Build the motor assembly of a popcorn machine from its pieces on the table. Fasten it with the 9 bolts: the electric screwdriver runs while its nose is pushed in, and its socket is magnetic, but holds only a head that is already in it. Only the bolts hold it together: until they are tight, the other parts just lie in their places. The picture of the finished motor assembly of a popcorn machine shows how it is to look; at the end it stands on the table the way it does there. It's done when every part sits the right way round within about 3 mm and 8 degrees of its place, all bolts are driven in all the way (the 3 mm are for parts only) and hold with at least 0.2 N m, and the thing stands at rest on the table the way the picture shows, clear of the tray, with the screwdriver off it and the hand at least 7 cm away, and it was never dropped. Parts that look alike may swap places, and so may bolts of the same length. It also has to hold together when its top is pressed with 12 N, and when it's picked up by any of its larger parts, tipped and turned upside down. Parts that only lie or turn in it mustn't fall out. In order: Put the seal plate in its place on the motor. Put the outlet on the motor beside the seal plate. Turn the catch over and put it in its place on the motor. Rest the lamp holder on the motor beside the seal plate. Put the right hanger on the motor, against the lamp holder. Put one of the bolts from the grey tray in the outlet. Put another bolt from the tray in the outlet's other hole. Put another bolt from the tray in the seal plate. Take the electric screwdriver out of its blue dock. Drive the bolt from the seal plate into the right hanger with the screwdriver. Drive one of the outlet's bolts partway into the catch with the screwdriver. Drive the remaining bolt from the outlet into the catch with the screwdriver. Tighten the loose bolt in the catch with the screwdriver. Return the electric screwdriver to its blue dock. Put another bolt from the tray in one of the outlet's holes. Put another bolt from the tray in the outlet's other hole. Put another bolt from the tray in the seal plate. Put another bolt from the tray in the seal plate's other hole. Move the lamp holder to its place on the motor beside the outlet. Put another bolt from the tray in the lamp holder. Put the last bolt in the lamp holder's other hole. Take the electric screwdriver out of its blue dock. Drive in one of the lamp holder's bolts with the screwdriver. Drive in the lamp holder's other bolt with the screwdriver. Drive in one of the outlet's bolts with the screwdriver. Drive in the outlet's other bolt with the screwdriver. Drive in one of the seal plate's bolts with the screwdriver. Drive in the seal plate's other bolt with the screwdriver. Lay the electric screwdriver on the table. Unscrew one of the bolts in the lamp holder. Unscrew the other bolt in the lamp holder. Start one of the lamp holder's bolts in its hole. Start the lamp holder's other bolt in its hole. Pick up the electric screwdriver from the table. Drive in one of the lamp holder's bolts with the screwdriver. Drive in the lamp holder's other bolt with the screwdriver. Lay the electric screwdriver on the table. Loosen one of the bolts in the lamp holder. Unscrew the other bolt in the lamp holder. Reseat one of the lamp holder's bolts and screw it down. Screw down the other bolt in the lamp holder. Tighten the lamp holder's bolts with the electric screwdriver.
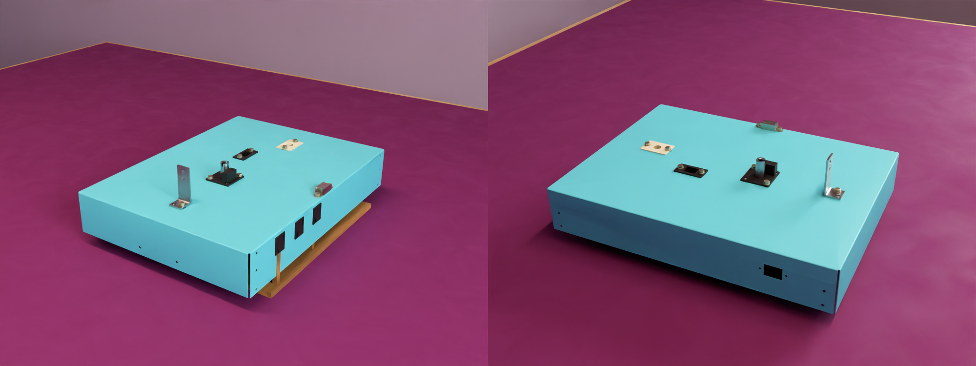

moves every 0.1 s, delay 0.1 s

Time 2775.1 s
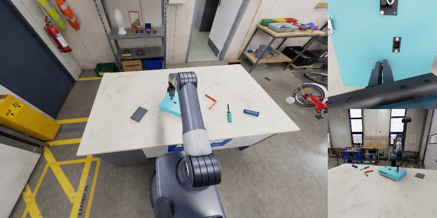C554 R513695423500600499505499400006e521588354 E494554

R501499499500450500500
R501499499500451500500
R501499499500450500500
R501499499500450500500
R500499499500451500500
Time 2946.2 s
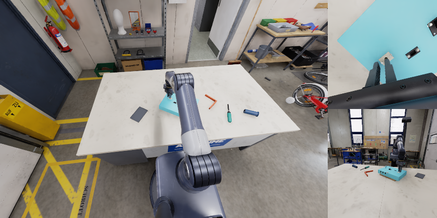C554 R507692426500600498567499425014e518590354 E494554

hold
R501500499500502500495
R501499499500518500500
R501498500501536500500
R502498499501544500500
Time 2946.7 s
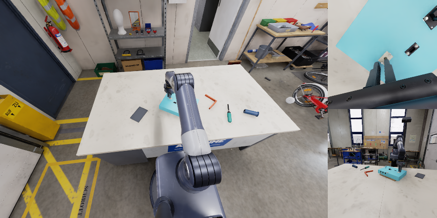C554 R507692426500600498551499414012e518590354 E494554

R502499498500547500500
R503499498500547500500
R503499499500547500500
R504499498500547500500
R504499498500546500500
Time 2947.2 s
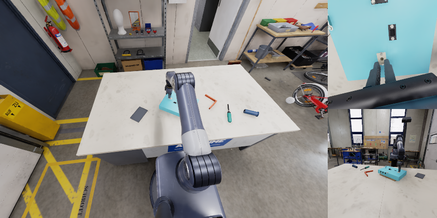C554 R509692425500600499458499409012e519589354 E494554

R504499498500547500500
R504499497500547500500
R504499497500546500500
R504499498500547500500
R504500498500546500500
